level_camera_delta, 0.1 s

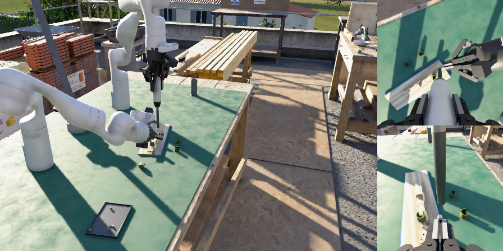R -130 588 1174, 26 49 83, 95 3 -31, 2. L -116 390 1207, 0 100 0, -61 0 -79, 32. Camera 702, 0 42 91, 100 -1 0

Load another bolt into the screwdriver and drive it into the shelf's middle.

R503500509500500500498 L500499500500500500468
